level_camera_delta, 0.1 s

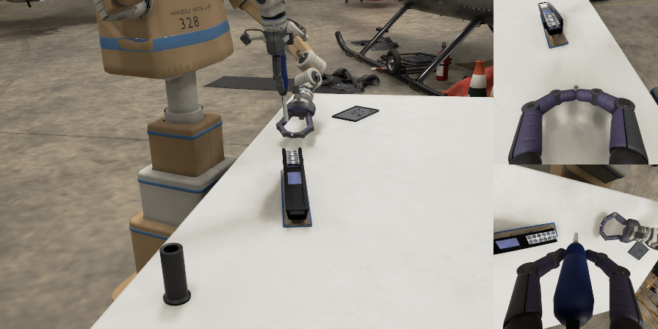R 71 324 1371, 10 96 25, 19 -27 94, 26, tips 0 -22 146, 0 21 146. L 105 529 1529, -29 52 -81, -94 2 35, 0, tips 0 7 129, 0 -5 130. Base. Camera 558, -2 37 93, 100 6 0

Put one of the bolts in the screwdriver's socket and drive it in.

R497512525515507498485t500516495i500477490 L497514496499498503501t500486490i500523480 B500500500
